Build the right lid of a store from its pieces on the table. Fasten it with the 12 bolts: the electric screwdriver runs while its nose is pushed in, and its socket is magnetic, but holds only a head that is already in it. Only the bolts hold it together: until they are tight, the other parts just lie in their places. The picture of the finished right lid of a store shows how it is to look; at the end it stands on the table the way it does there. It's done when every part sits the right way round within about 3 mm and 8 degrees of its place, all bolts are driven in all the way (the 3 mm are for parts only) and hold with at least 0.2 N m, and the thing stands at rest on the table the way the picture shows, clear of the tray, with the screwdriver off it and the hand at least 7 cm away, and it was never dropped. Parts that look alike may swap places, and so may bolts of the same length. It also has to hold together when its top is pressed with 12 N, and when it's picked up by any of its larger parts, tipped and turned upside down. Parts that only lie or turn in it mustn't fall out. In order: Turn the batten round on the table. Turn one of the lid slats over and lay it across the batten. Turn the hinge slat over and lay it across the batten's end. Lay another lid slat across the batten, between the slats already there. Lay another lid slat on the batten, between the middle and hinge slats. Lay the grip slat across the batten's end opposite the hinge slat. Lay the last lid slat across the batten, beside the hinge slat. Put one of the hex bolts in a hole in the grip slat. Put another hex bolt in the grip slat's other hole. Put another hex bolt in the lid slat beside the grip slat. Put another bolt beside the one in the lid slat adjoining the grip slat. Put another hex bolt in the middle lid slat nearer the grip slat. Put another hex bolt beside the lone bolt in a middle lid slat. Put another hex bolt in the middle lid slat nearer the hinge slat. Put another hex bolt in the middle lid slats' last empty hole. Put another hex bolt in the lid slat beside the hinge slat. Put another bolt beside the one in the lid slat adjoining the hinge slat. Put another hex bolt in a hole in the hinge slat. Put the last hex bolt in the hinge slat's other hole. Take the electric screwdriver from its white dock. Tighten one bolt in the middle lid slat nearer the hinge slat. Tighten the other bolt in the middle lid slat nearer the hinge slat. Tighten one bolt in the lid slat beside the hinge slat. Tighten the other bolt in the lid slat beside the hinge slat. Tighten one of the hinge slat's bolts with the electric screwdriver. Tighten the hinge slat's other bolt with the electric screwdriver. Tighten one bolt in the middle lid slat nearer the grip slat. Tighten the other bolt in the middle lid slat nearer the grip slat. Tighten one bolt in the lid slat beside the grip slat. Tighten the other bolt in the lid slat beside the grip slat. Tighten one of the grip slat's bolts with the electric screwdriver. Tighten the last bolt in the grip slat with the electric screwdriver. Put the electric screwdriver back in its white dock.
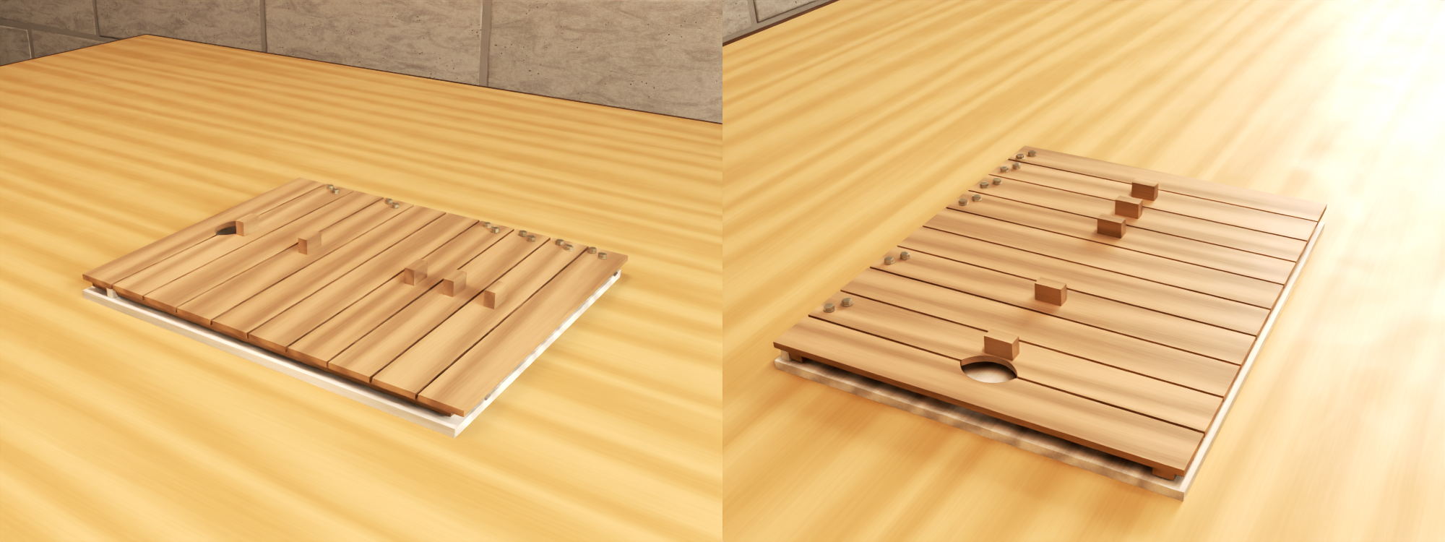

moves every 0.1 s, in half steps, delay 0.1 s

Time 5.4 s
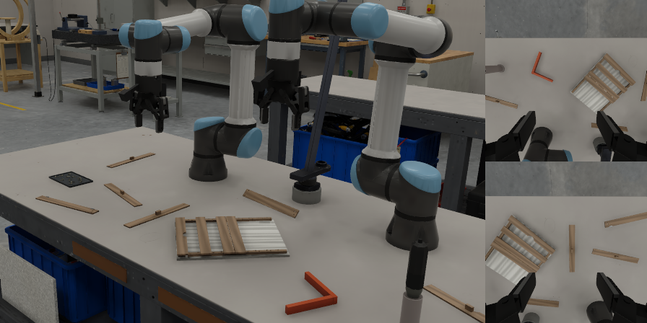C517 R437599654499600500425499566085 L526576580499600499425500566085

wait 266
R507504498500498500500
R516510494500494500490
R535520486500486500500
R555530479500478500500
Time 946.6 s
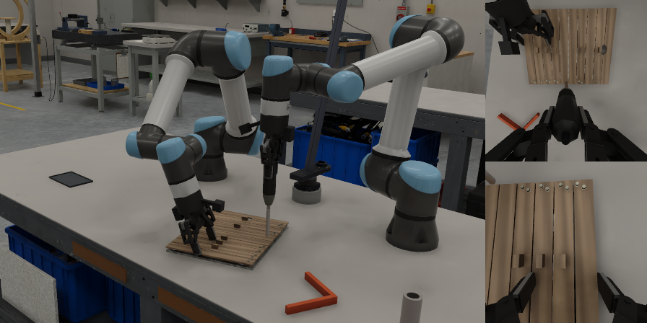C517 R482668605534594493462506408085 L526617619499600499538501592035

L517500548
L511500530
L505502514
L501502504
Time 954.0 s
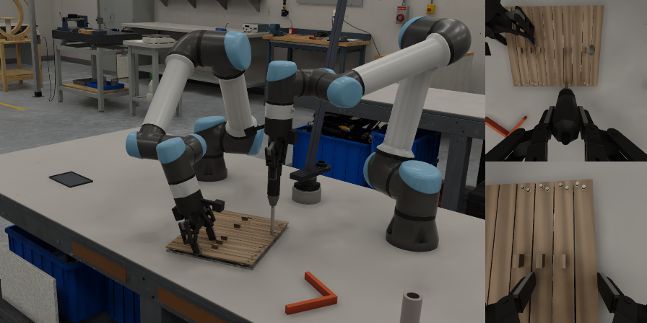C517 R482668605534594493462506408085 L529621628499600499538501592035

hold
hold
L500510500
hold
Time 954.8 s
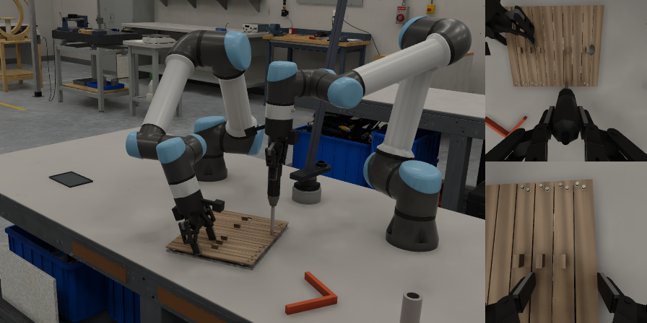C517 R482668605534594493462506408085 L529622628498600499538501592035

hold
hold
hold
hold
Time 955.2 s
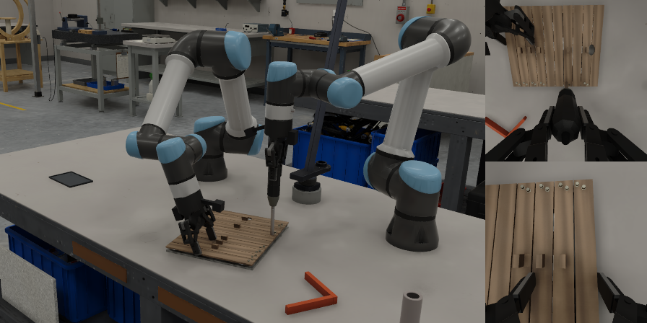C517 R482668605534594492462506408085 L529622628499600500538501592035

hold
L502512501
hold
hold
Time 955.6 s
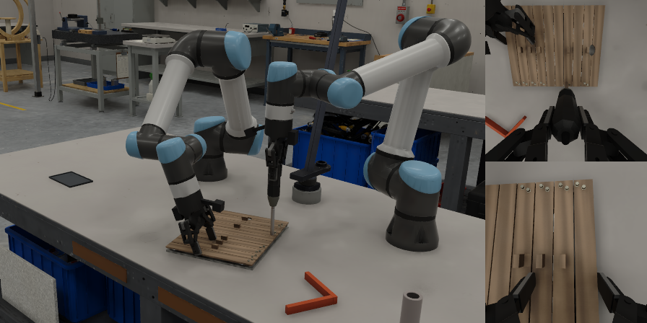C517 R482668605534594492462506408085 L529622628498600499538501593034

hold
hold
L499514502
hold
R500500500500500500500 L500498500
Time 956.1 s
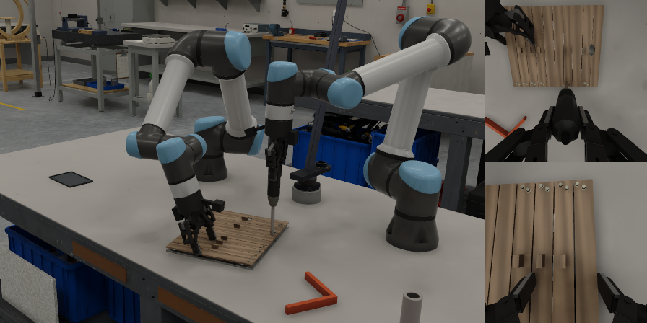C517 R482668605534594492462506408085 L529622628499600499538501592034

hold
hold
hold
hold
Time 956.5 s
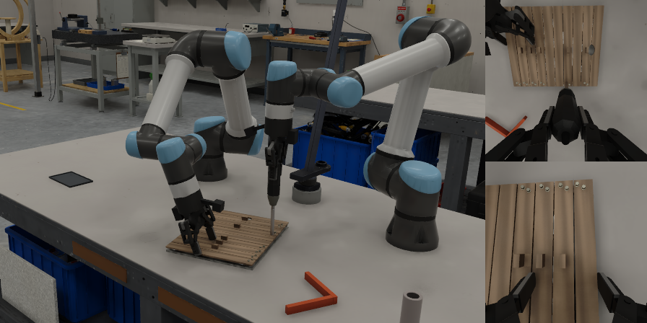C517 R482668605534594493462507408085 L529621628499600499538501592034

hold
hold
hold
hold
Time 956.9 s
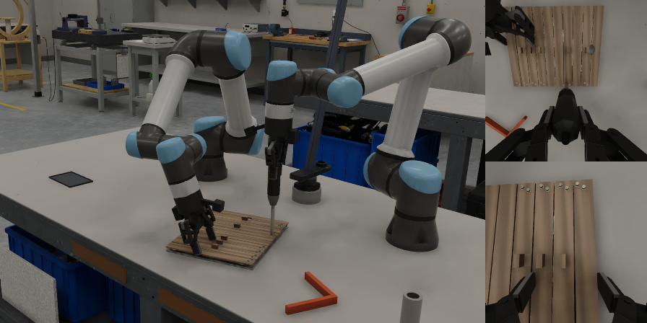C517 R482668605534594493462507408085 L529621628499600499538501592034

L502502501
L502494501
L501488502
L503480505
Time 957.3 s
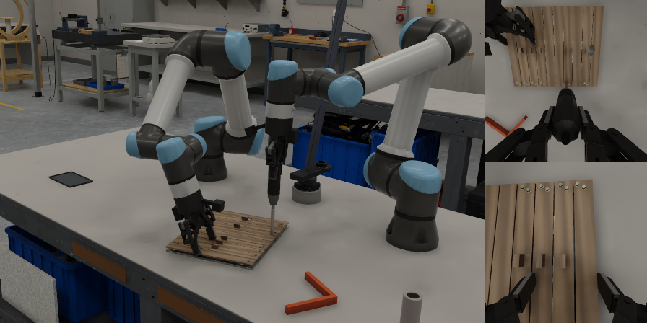C517 R482668605534594493462507408085 L529621628498600499538501592034

L507476506
L511484507
L512496509
L506502508
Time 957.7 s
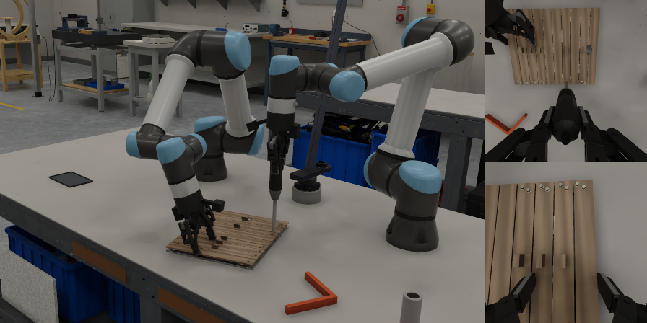C517 R482668605534594493462507408085 L531617630498600499538501592034

L501502502
L500500500
hold
hold
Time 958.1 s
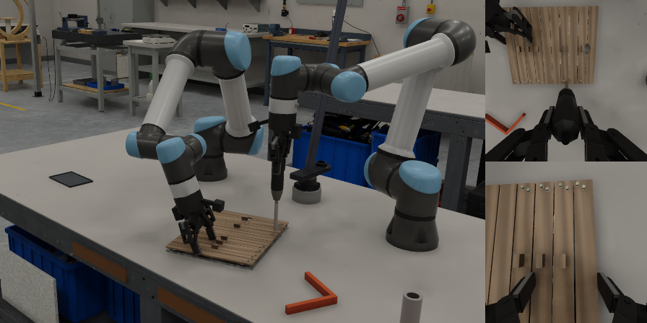C517 R482668605534594493462507408085 L531618630498600500538501592034

hold
hold
hold
hold
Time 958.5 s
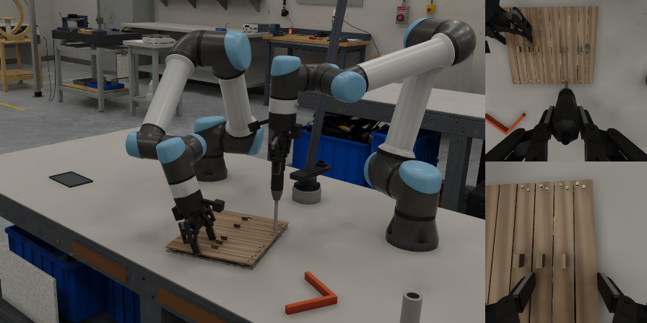C517 R482668605534594493462507408085 L531618630498600500538501592034

hold
hold
hold
hold
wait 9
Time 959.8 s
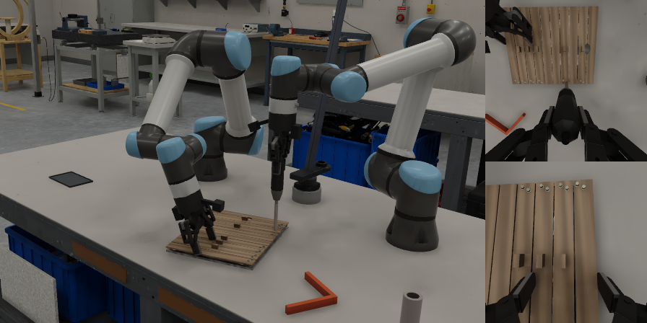C517 R482668605534594493462507408085 L531618630498600500538501592034

hold
hold
L500500500
L501504498
